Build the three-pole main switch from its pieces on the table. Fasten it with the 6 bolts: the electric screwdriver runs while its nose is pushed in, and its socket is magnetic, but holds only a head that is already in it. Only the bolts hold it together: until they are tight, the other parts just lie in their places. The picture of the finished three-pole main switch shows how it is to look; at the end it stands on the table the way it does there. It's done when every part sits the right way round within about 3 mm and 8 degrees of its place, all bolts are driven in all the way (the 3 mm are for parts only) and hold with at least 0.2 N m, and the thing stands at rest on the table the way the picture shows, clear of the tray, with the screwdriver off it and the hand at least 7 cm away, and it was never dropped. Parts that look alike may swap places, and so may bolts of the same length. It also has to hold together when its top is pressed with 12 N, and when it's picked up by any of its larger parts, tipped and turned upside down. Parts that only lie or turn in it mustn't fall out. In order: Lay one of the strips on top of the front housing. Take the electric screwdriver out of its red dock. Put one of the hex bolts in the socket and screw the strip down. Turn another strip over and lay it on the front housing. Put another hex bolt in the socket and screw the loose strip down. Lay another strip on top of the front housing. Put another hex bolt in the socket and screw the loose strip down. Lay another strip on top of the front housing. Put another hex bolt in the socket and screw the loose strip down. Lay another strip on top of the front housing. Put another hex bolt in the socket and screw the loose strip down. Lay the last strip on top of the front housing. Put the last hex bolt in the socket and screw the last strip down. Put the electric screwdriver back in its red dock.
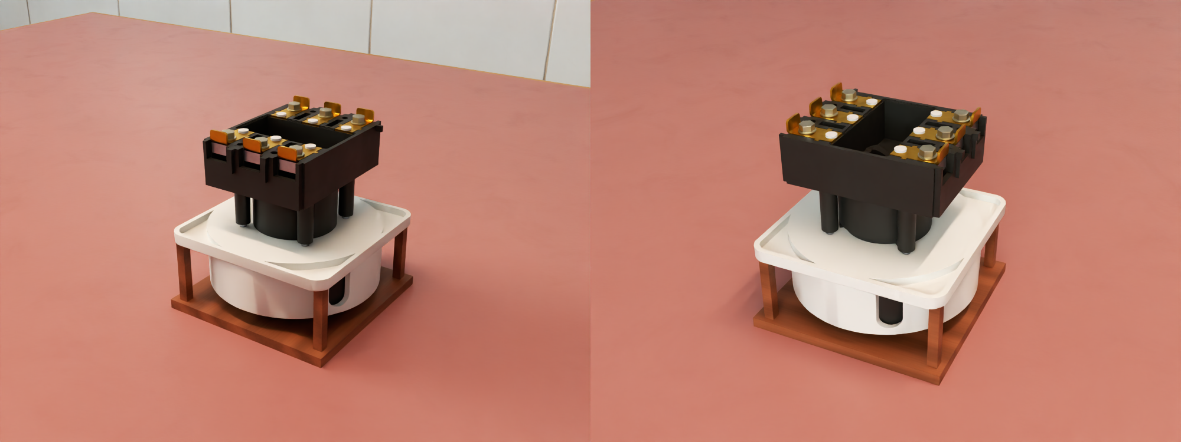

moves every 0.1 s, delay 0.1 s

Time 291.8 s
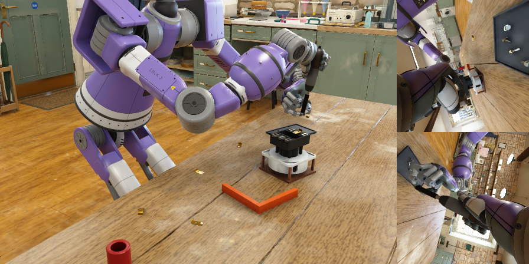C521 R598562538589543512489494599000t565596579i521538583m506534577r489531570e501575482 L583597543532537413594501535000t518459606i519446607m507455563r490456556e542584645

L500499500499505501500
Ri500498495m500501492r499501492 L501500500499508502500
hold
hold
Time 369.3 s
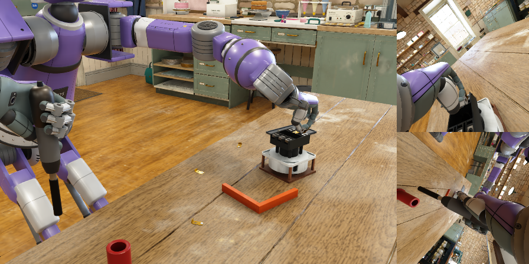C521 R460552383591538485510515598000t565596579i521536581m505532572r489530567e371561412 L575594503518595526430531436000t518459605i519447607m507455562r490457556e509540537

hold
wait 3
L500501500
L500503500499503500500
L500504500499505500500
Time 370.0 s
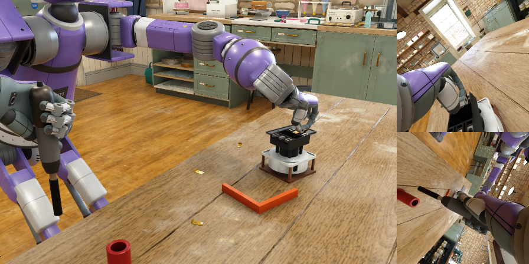C521 R460552383591538485510515598000t565596579i521536581m505532572r489530567e371561412 L575594503518595526430531436000t518459606i519447607m507455562r490457556e509540537

L501504501
L500503501
L500502500
L500501500
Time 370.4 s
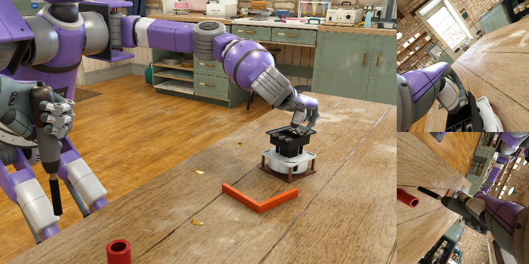C521 R460552383591538485510515598000t565596579i521536581m505532572r489530567e371561412 L575596503519595524427530439000t518459606i519447607m507455562r490457556e510540539

hold
L501500499499499500500
L501500499499498499500t500496498
L500501499498499499500
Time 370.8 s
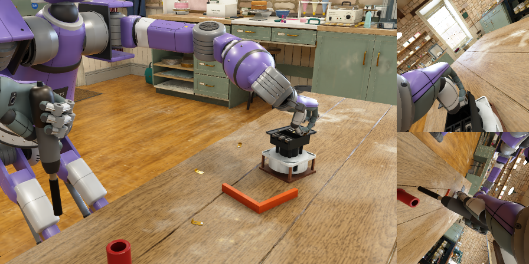C521 R460552383591538485510515598000t565596579i521536581m505532572r489530567e371561412 L575596503519595524428530438000t518459606i519447607m507455562r490457556e510541539

L500501500496501499500
L500501501493502499500
L500501502492502500500
L500501502492502501500
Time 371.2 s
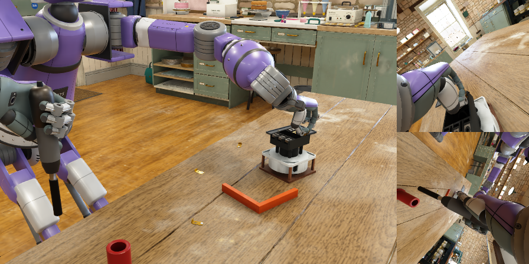C521 R460552383592538485510515598000t565596579i521536581m505532572r489530567e371561412 L575597502520596518428527436000t517459606i519447607m507455562r490457556e511541542

L500501501493502502500
L499500501495501503500
L499500501498501503500
L499501500499501502500
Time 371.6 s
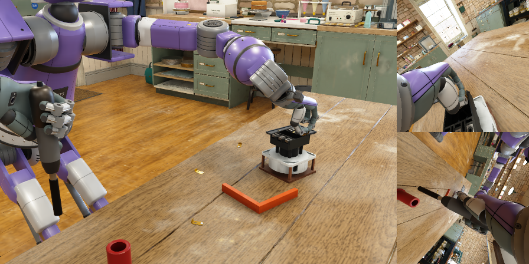C521 R460552383592538485510515598000t565596579i521536581m505532572r489530567e371561412 L575597503518598508426519436000t518459606i519447607m507455562r490457556e512540548

L500501500499500501500
L500501500499500501500
L500500500498500502500e500496500
L500501500497499504500
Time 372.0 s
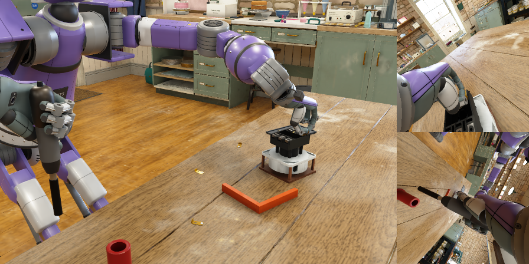C521 R460552383591538485510515598000t565596579i521536581m505532572r489530567e371561412 L575597503516598506425517436000t518459606i519447607m507455562r490457556e513540549

L500501501496498504500
L500502501496498504500
L500500501498500503500
L500500500500502502500
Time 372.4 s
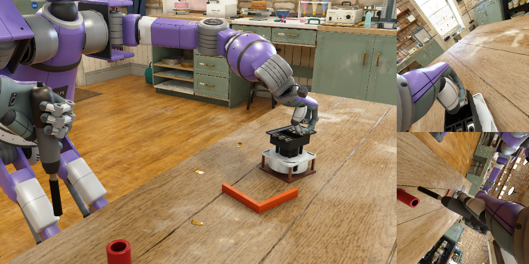C521 R460552383591538485510515598000t565596579i521536581m505532572r489530567e371560412 L575598502511599501426509434000t518459605i519447607m507455562r490457556e513539549

L501500500502504501500
L501500499502505501500
L501500499502504501500
hold
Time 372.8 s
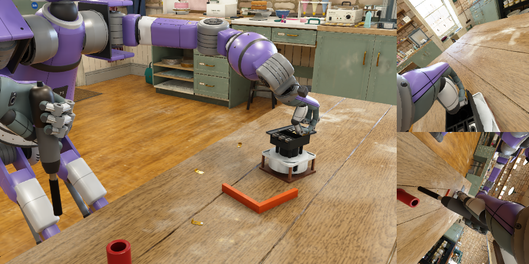C521 R460552383591538485510515598000t565596579i521536581m505532572r489530567e371560412 L575598502508600502422508438000t518459606i519447607m507455562r490457556e513539550

L500500500500498500500
L500500501499496499500
hold
hold
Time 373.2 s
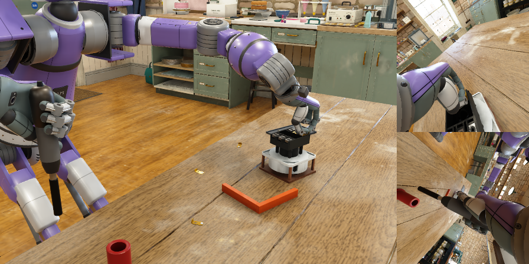C521 R460552383591538485510515598000t565596579i521536581m505532572r489530567e371560412 L575598502508600503423508437000t517459606i519447607m507455562r490457556e512539549

hold
L500499500t501498499i501503499
Lt500499500i500501500
L500499500t500501500i500499500
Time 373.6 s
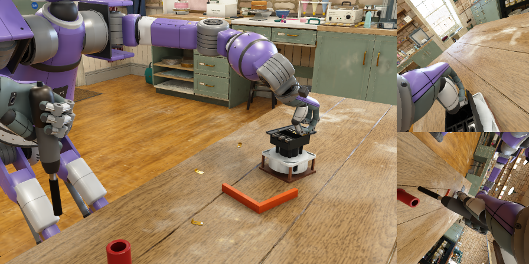C521 R460552383591538485510515598000t565596579i521536581m505532572r489530567e371560412 L575598502509600503423508436000t518459606i519447607m507455562r490457556e512539549

Lt500502500i500498500
hold
Li500499500
Lt500503500i499497500m500501505r500502504
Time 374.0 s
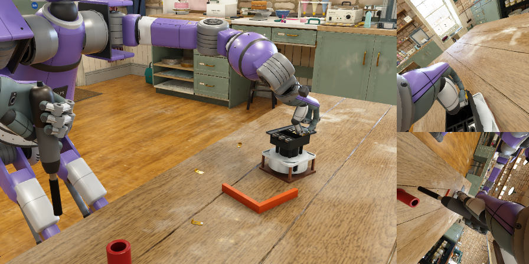C521 R460552383591538485510515598000t565596579i521536581m505532572r489530567e371560412 L575597502509600503423508436000t518461606i519445608m507455562r490457556e512539549

Li499497500m500502507r500503506
Lm500502507r500502507
Lt500502500i500499500m500500503r500501506
L500498501i500498500m499500502r500500504
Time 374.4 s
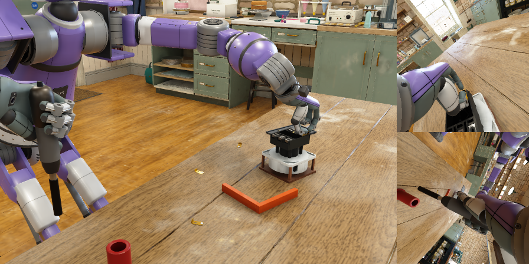C521 R460552383591538485510515598000t565596579i521536581m505532572r489530567e371560412 L575597502509600503423508436000t517464606i518442608m507458570r490460563e512539549

L499493501t500502501m499500502
L498487502i500499500m500500502
L497483503499499502500m500500502
L496483504499499505500m500500502
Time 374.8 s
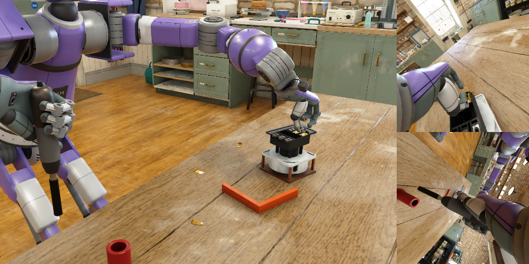C521 R460552383591538485510515598000t565596579i521536581m505532572r489530567e371560412 L574594503508600502424508436002t517466607i518440608m506457572r490460566e513538550

L497488504498499506500m500499502
L499493503498499506500
hold
hold
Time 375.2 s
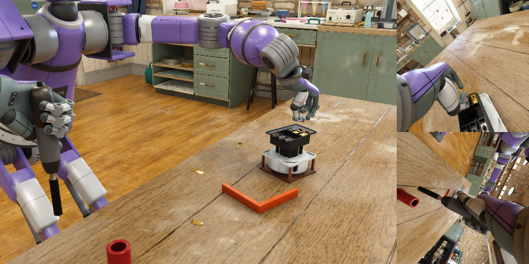C521 R460552383591538485510515598000t565596579i521536581m505532572r489530567e371560412 L573589504500600500424500435003t517466607i518440608m506457574r490460566e513535552

hold
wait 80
B501501500
B502505500
B505509500
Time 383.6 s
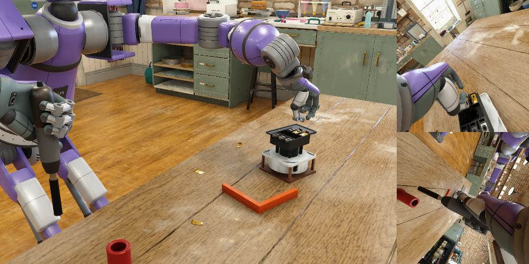C521 R460552383592538485510515598000t565596579i521536581m505532572r489530567e371560412 L573589504500600500424500435003t517466607i518440608m506457574r490460566e513535552

B507514500
B509519500
B511523500
B513526500
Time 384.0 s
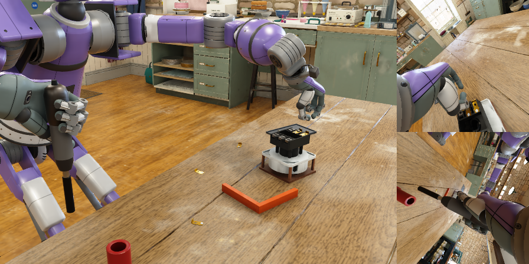C521 R465552386592538485510515598000t565596579i521536581m505532572r489530567e376560416 L579589507500600500424500435003t517466607i518440608m506457574r490460566e519535555

B515530500
B517533500
B518535501
B518536501
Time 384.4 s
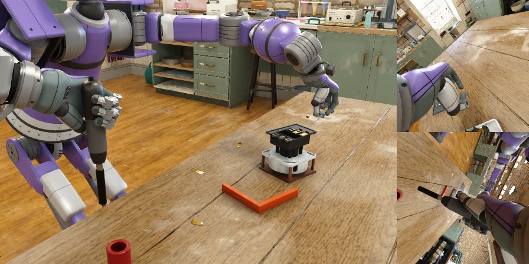C521 R477552393592537485510515598000t565596579i521536581m505532572r489530567e389560422 L591589514500600500424500435003t517466607i518440608m506457574r490460566e531535561

B519538500
B520539500
B519537500
B519537500
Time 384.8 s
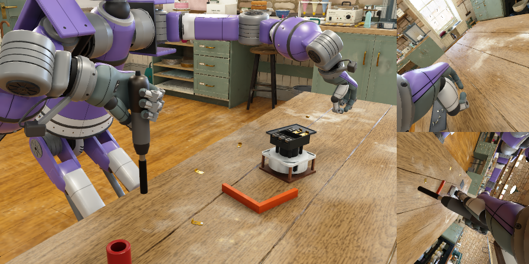C521 R494552402592538485510515598000t565596579i521536581m505532572r489530567e405560431 L607589523500600500424500435003t517466607i518440608m506457574r490460566e547535570

B518537500
B517534501
B516532501
B515529500
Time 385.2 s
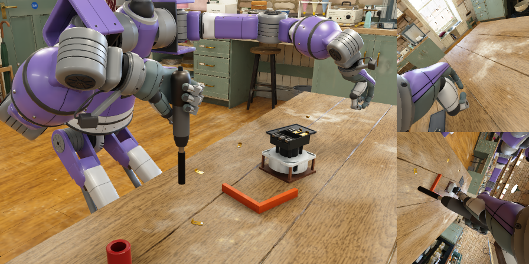C521 R509552410591538485509515598000t565596579i521536581m505532572r489530567e420560439 L622589532500600500424500435003t517466607i518440608m506457574r490460566e562535578

B513526500
B511522500
B509518500
B507514500
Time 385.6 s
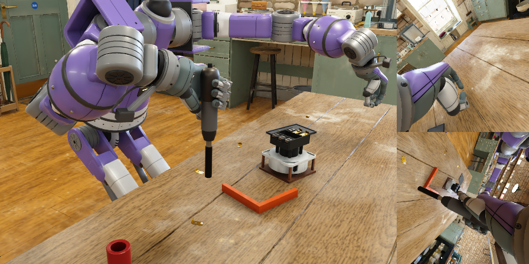C521 R521552416591538486509515598000t565596579i521536581m505532572r489530567e431560445 L634589538500600500424500435003t517466607i518440608m506457574r490460566e573535585

B505509500
B502504500
hold
hold
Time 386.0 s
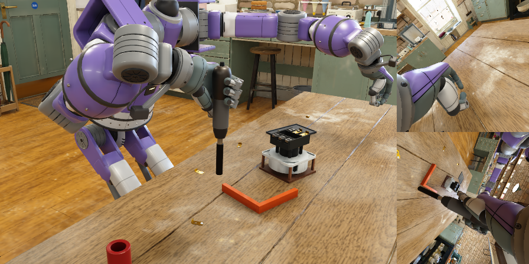C521 R525552419591538485509515598000t565596579i521536581m505532572r489530567e436560447 L638589540500600500424500435003t517466607i518440608m506457574r490460566e577535587

hold
hold
hold
hold
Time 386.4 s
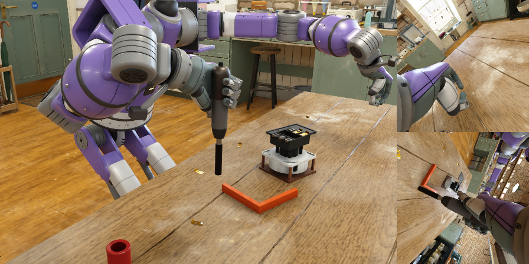C521 R524552419592538486509515598000t565596579i521536581m505532572r489530567e435560447 L637589540500600500424500435003t517466607i518440608m506457574r490460566e577535587

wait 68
Lt500501500i500499500
R502496505 L497495502500501500500t500502500i499498500
R506492511 L494488504500502500500
R513490522501498501500 L490487506500507500500i500499500
